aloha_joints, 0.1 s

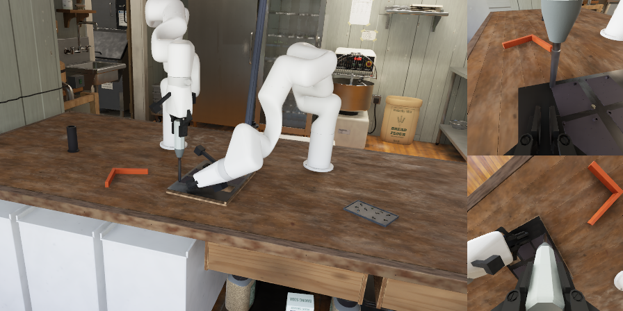R joints 42 -4 -15 124 -1 61 60, 457 -133 217, 0 1 -100, -55 -84 0, 34. L joints 20 40 7 106 72 56 -138, 495 -62 42, -25 -80 -54, -95 30 0, 12. Camera 1652 373 604, -91 -24 -35, -27 96 5
[0.344, 0.695, 0.116, 1.845, 1.263, 0.981, -2.412, 0.14, 0.731, -0.076, -0.267, 2.157, -0.017, 1.058, 1.054, 0.38]

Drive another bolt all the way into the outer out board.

[0.346, 0.704, 0.117, 1.843, 1.266, 0.972, -2.417, 0.13, 0.731, -0.074, -0.266, 2.170, -0.018, 1.041, 1.054, 0.00]
